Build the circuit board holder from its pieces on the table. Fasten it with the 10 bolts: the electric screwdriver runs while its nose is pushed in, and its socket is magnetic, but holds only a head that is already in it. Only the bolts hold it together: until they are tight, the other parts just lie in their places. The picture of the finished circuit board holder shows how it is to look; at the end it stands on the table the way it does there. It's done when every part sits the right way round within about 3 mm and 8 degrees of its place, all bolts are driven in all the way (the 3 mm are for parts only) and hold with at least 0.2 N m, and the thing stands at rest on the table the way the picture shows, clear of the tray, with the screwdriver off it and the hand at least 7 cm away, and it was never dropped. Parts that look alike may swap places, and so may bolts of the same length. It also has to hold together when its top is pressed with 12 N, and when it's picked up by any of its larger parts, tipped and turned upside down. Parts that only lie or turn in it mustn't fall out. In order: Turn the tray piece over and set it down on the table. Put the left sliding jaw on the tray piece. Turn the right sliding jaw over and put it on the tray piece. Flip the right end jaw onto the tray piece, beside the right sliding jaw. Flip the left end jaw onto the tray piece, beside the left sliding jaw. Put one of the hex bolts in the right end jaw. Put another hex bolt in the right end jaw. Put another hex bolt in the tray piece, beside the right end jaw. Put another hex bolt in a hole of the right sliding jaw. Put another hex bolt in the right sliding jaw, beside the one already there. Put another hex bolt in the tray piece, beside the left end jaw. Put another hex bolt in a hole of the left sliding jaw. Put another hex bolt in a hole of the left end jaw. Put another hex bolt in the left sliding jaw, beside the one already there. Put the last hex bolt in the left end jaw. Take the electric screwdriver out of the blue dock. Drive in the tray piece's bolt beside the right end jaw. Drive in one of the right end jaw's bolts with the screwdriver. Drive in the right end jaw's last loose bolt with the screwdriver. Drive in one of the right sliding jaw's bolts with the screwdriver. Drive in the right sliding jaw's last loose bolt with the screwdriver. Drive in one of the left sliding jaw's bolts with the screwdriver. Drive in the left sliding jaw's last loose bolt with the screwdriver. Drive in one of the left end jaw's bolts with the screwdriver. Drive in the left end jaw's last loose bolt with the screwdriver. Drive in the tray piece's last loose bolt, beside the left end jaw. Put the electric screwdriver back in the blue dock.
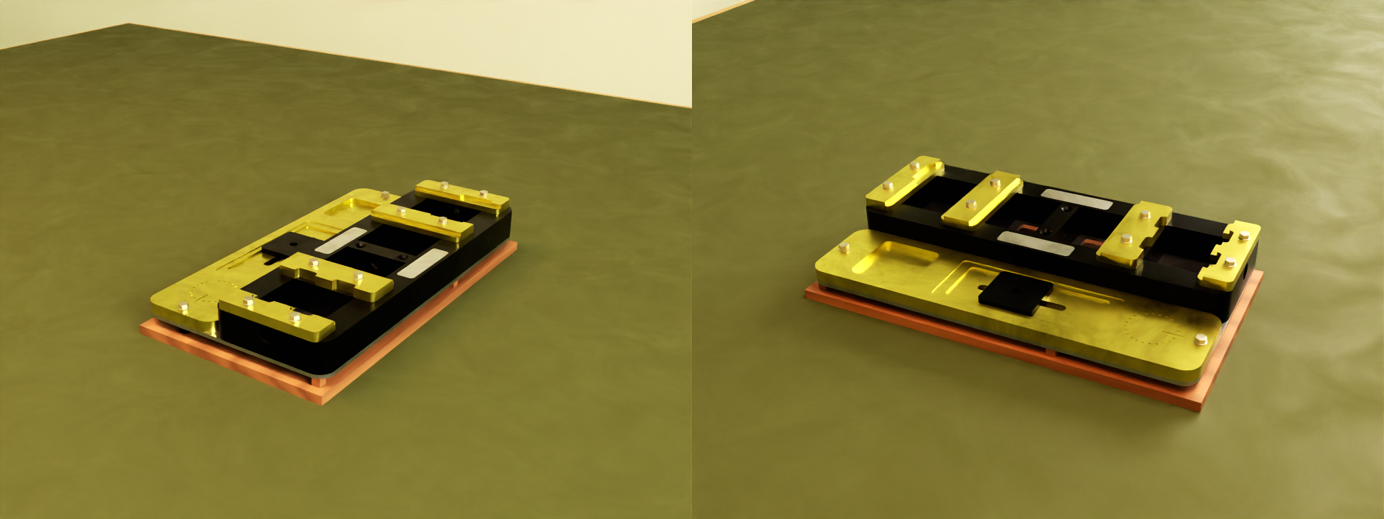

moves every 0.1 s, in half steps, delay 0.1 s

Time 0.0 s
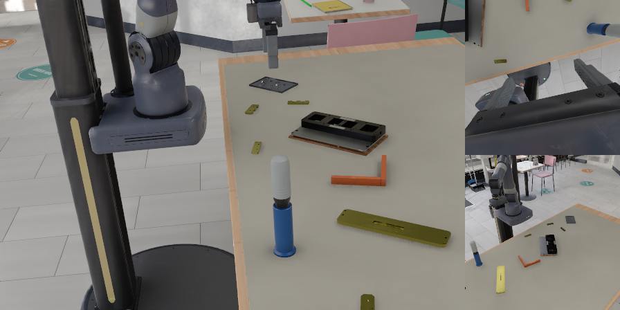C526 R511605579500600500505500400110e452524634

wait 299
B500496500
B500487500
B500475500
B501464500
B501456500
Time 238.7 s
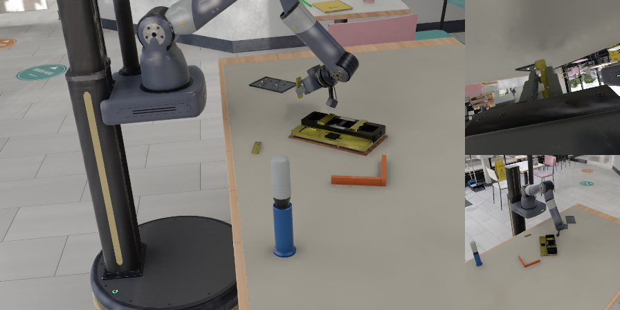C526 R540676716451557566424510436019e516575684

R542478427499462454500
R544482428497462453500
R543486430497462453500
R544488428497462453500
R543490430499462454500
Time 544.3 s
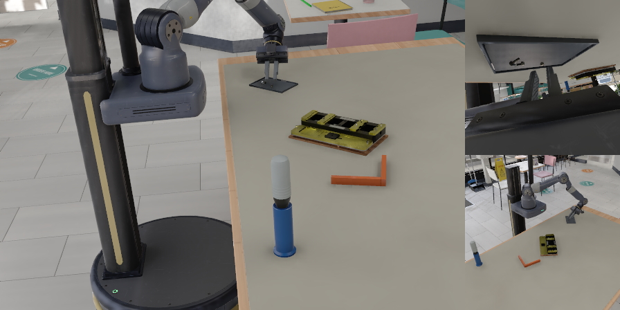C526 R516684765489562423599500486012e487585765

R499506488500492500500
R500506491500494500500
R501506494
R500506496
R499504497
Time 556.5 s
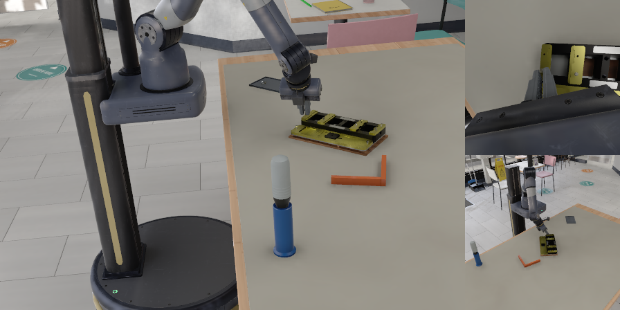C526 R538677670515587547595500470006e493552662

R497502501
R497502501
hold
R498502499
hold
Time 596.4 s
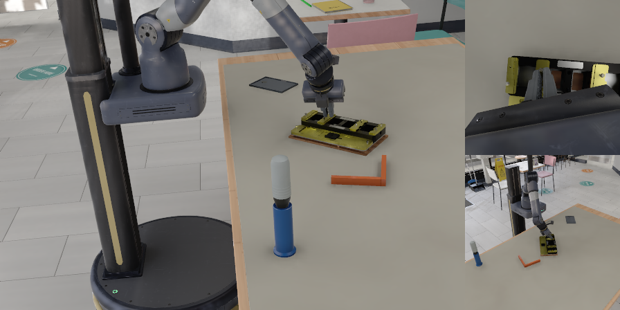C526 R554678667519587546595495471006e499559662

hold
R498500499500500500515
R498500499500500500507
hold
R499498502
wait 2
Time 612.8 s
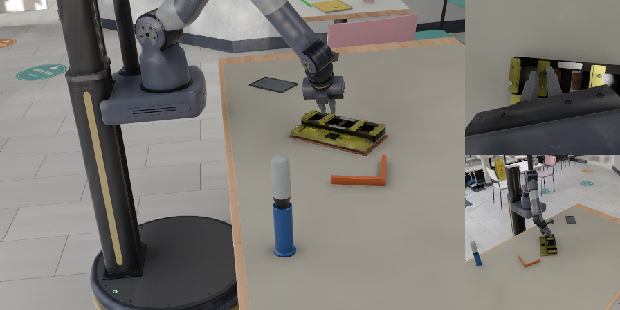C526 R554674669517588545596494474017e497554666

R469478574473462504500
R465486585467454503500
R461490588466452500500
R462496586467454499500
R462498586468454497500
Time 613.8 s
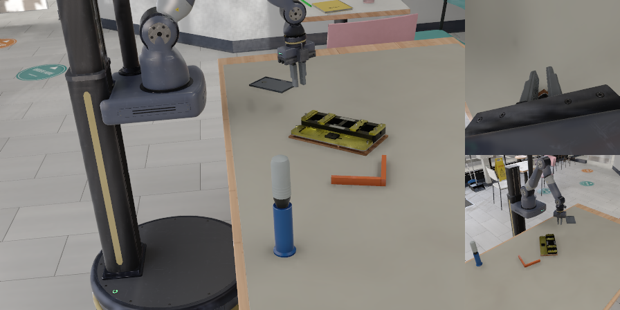C526 R535670714508599494583496556017e486539710

R461506584477456479500
R465508581480458478500
R467506577480458478500
R466506575482460477500
R466508575484460474500
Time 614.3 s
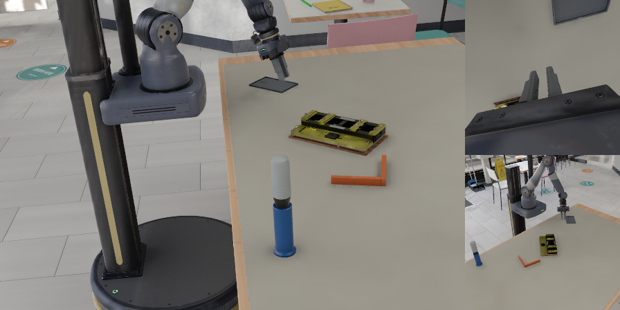C526 R525671737534592481552498585017e477540730

R467508577487458473500
R467510582489456469500
R467514586492454467500
R464518592495452466500
R465522585496456469500
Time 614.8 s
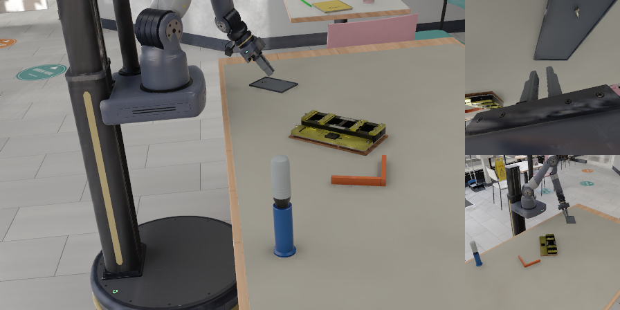C526 R515675760564576492512500599017e467549752

R470524572500464473500
R479524550502472479500
R488524528502484488500
R496522512502492496500
R498518504501496498500
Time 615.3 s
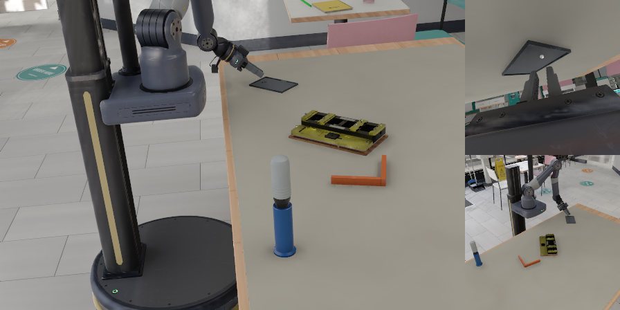C526 R508682775577563511486500599017e462561766

hold
R499502497
hold
hold
hold
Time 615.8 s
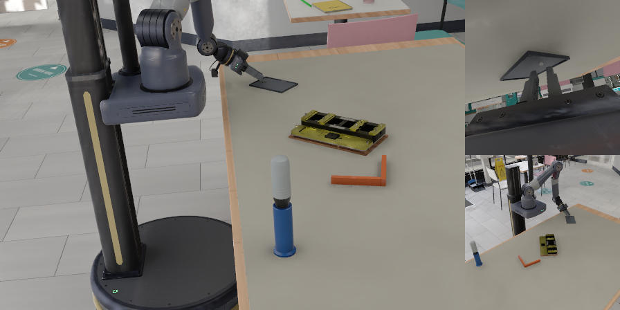C526 R508684775577562512485500599017e463563767

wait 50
R500500500500500500494
R503502499
R505504498
R508506497
R509506500
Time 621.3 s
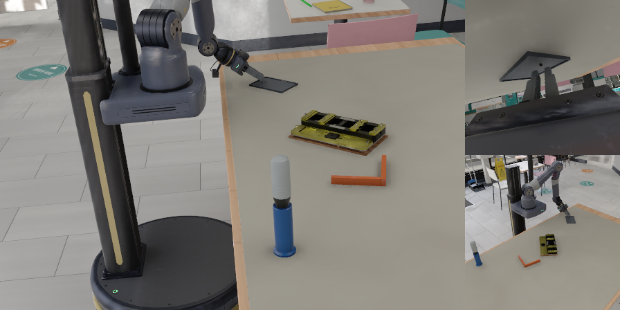C526 R510685775577562512485500599011e464564767

R506506501
R503506499
R499506497
R499504497
R500504500
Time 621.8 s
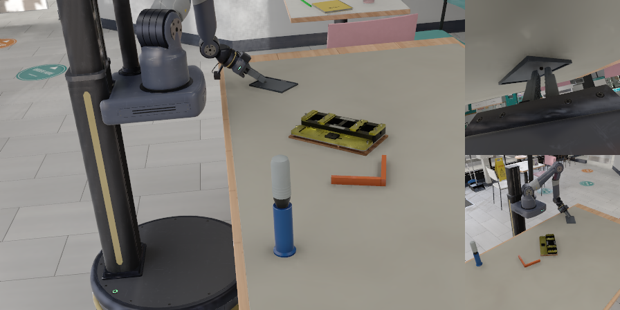C526 R510687775577562512485500599011e465565768

R500504500
hold
R499500497
R499500497500500500489
hold
hold
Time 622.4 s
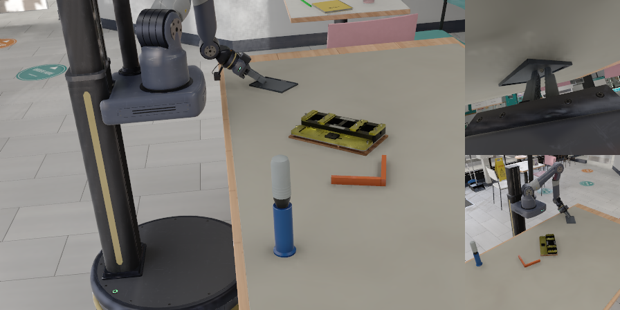C526 R510687775577562512485500599007e465566768

hold
hold
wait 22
R501496498
R501488498
R501478494501502498500
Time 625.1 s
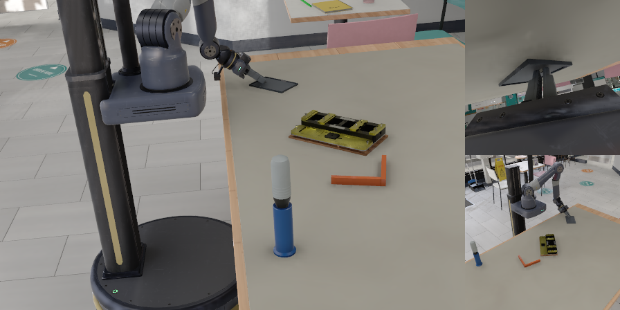C526 R510687775577562512485500599006e465565768

R506466476494506495500
R515460454481512493500
R524462427465520493500
R529466409456530498500
R530472403455538504500
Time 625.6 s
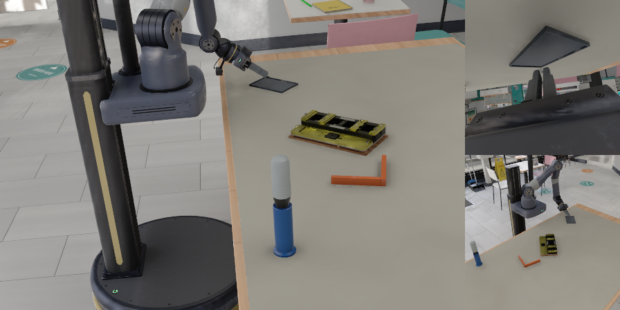C526 R515678763580559491497519598006e465558762

R532478399459544510500
R531482401465548520500
R530484407475550527500
R528486411484552532500
R526488414493552535500
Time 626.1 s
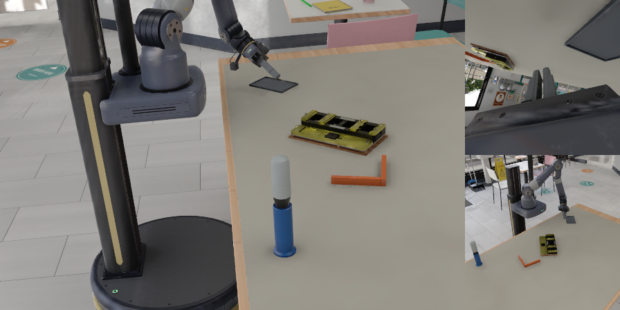C526 R523672737555560442529551581006e479555751

R524488418504552536500
R525490421512550538500
R523492424519546537500
R522492426526546533500
R522494426532542530500
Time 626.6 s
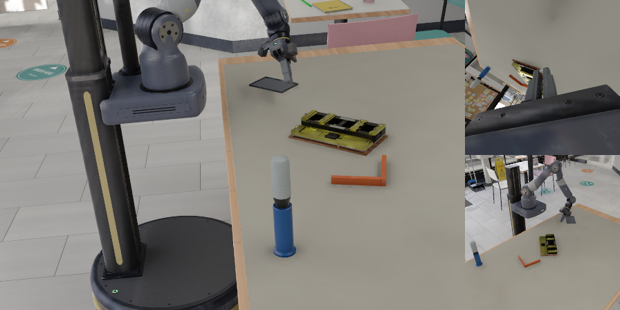C526 R530670716500576435544558568006e494553729

R522496426539540529500
R521496428545536526500
R521498430549532518500
R521500428553530511500
R521500428554528508500
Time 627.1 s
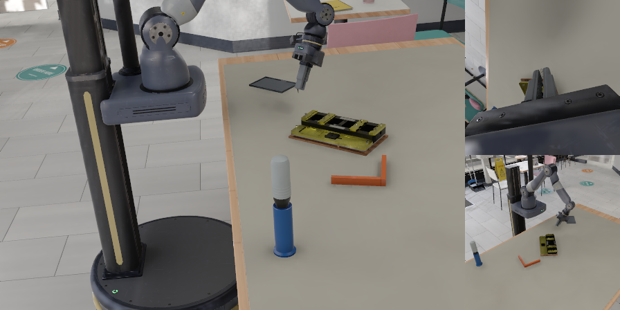C526 R537669696463590477557542571006e503553700

R523502429558526501500
R521506432555522494500
R518512444545518492500
R511516461532512494500
R505518478520506497500
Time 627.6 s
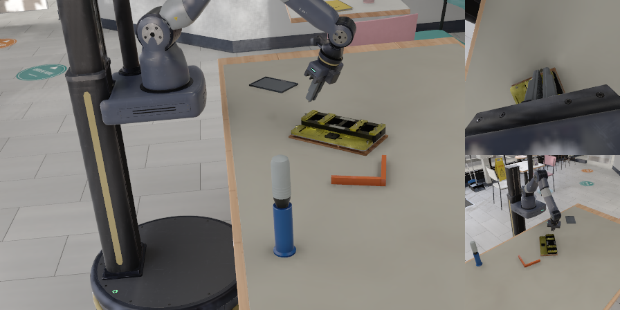C526 R543671679465589529572506569006e506560676

R503518490510504498500
R501516498
R497510501499500502500
R497504501
hold
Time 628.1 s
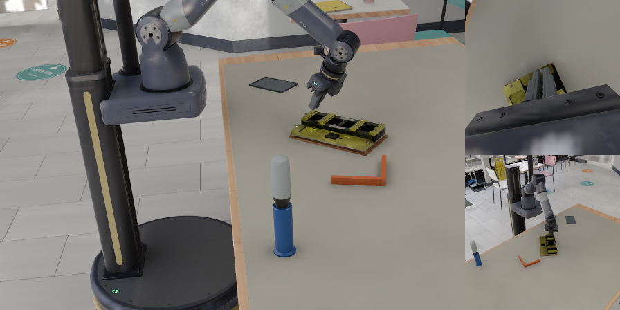C526 R543676677465587535573502568006e508564673

hold
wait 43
R497500501
R496504503
R496506503
R499504502
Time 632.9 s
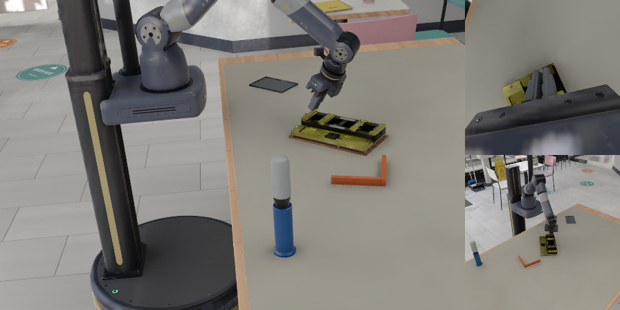C526 R543677677465587535573502568006e508564673

R500502500
hold
R497500501
R497502501
hold
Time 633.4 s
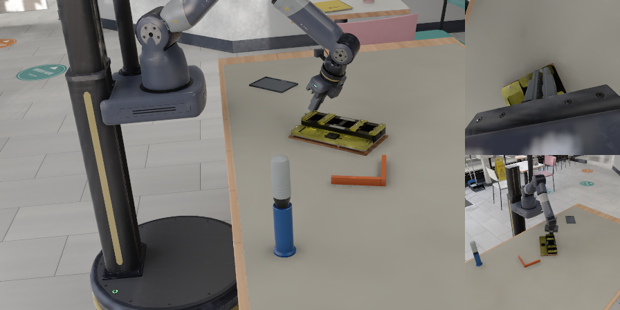C526 R543677677465587535573502568006e508565673

R498500499
R498500499
hold
R500500500
hold
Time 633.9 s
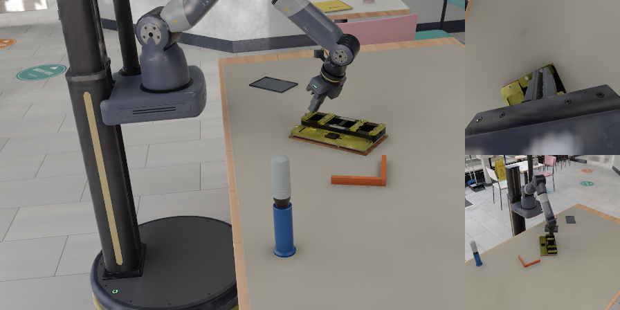C526 R544678677465587535573502568006e509565673

R497500501
R497502501
hold
hold
hold
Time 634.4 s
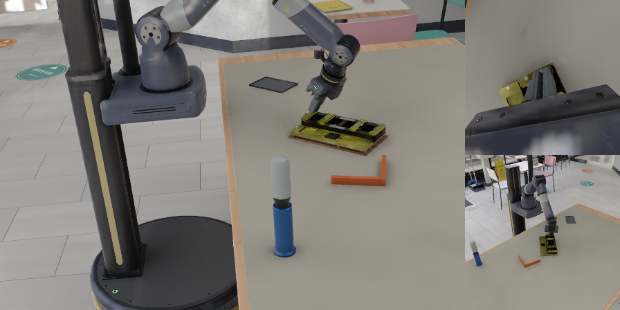C526 R543678677465587535573502568006e509565673

hold
hold
hold
hold
hold
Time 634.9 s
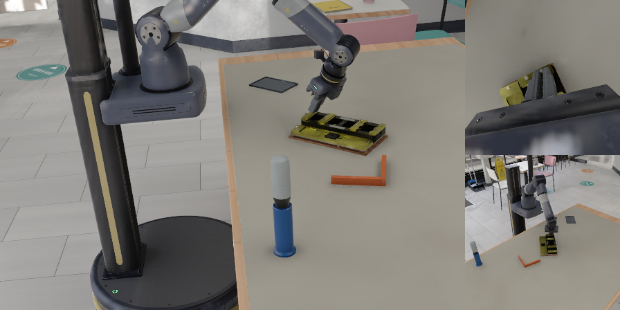C526 R543678677465587535573502568006e509565673

hold
hold
hold
hold
R498498499502500501515
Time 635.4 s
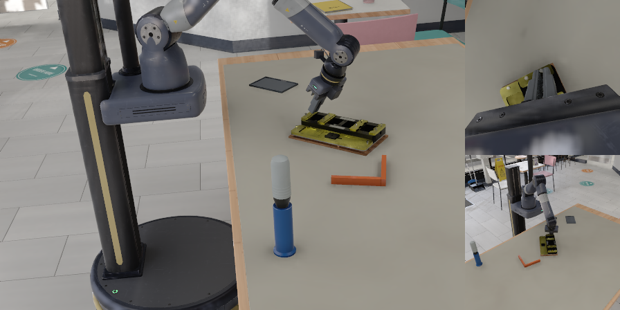C526 R543678677465587535573502568006e509565673

R498498499502500501507
hold
hold
hold
hold
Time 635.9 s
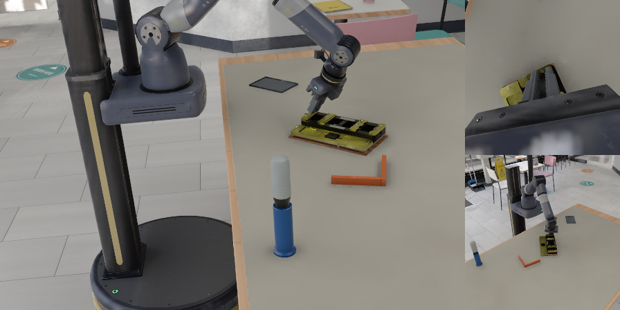C526 R543678677465586536573502568013e509566673

hold
hold
hold
hold
hold
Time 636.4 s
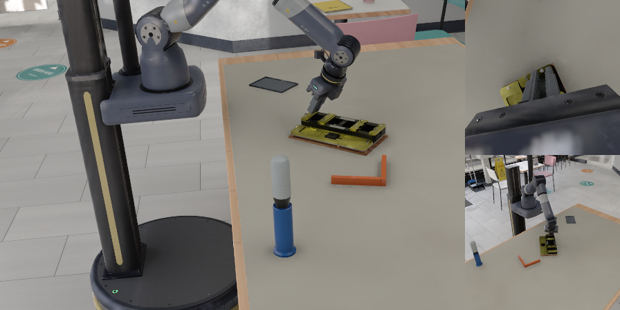C526 R543678677465586536573502568013e509566673

hold
hold
hold
hold
hold
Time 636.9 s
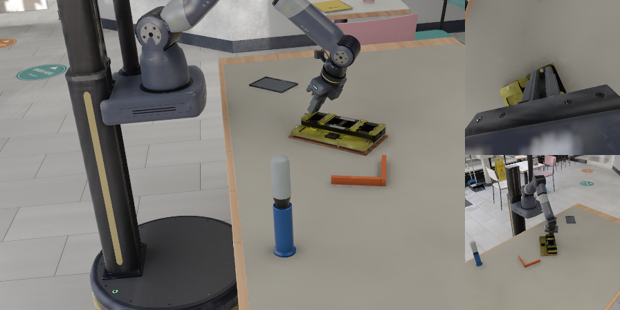C526 R543678677465586536573502568013e509566673

hold
hold
hold
hold
hold
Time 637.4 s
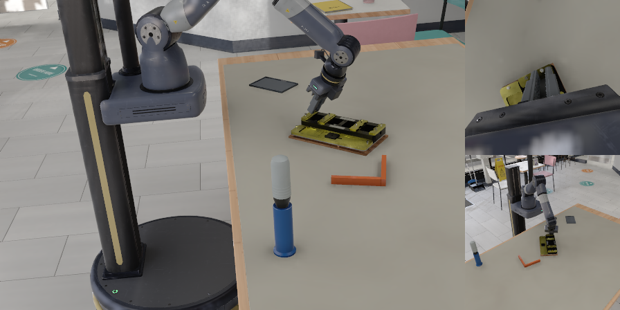C526 R543678677465586536573502568013e509566673

hold
hold
hold
hold
hold
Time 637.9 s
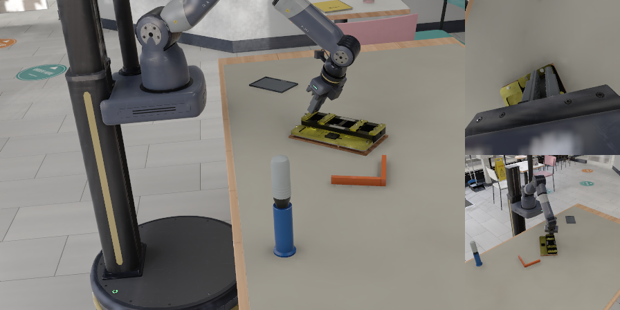C526 R543678677465586536573502568013e509566673

hold
hold
hold
hold
hold
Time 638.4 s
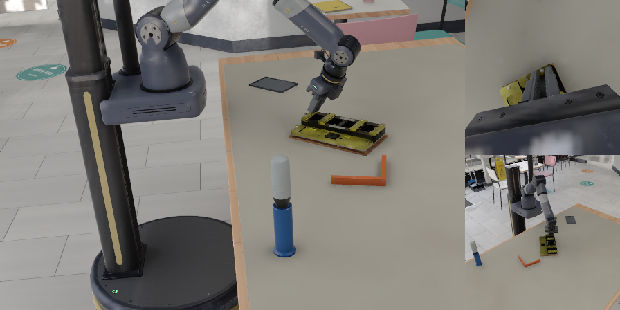C526 R543678677465586536573502568013e509566673

hold
hold
hold
hold
hold
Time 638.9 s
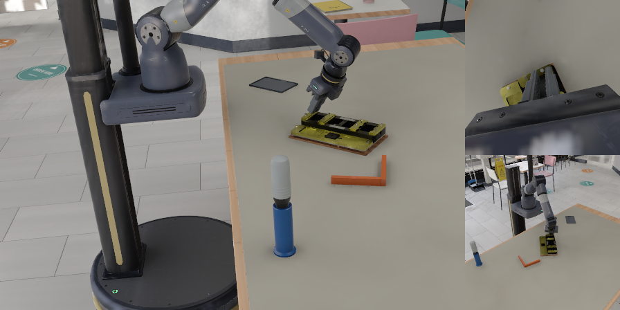C526 R543678677465586536573502568013e509566673

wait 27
R499492502
R497484501
R498476499
R498474499
R498478499
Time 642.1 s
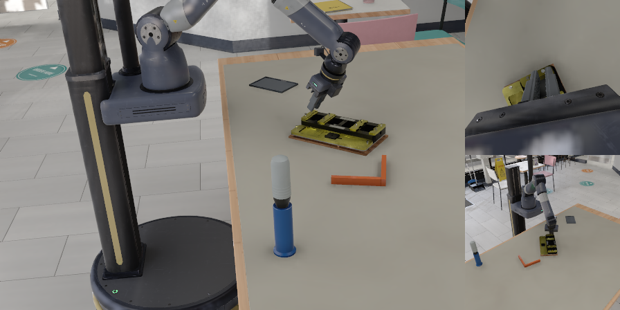C526 R544674677465586536573502568013e507563673

R498486499
R498492499
hold
hold
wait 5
B500494500
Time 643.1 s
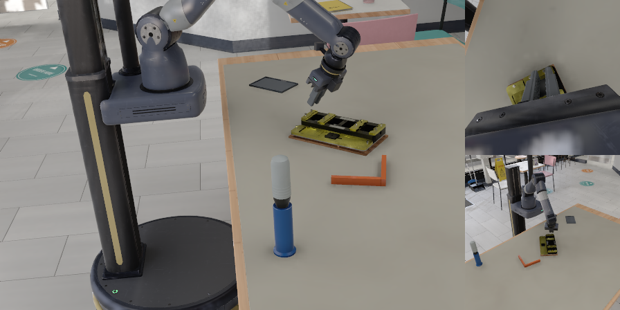C526 R543672677465586536573502568013e507562674

B500482500
B500468500
B500456500
B500447500
B500443500
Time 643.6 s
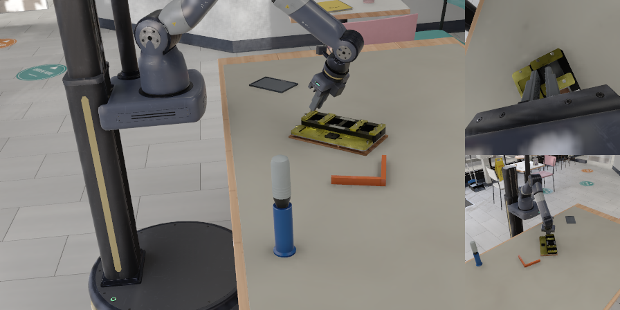C526 R544672661465586536573502568013e508562655

B500442500
B499445500
B499452500
B500462500
B500475500
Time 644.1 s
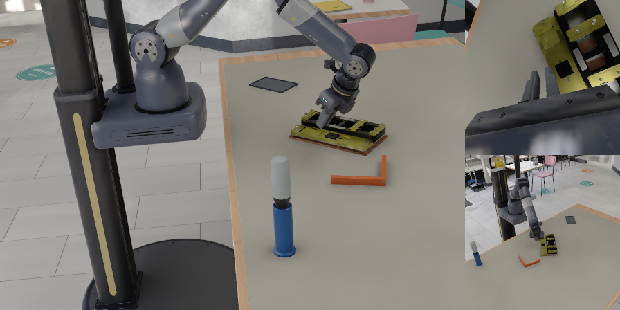C526 R546672632465586536573502568013e509562627

B500490500
hold
hold
hold
hold
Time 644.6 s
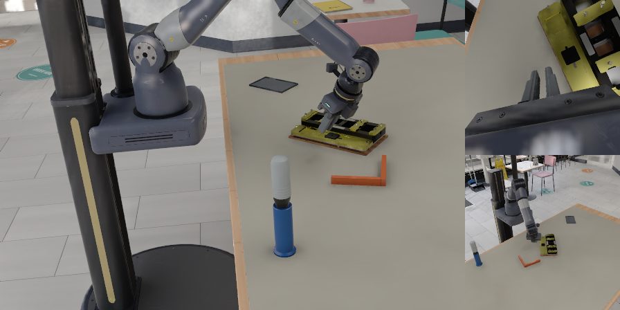C526 R546672628465586536573502568013e509562625

hold
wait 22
R497496496
R496492491
R492486480500502500540
R486476466498504499540
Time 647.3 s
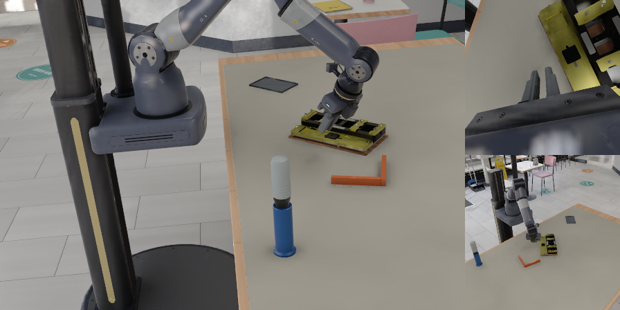C526 R546671627465586536573502568013e508561623

R480464447496510500540
R475454431492516498540
R472450418489522499500
R471450416488526498500
R471452413488526498500
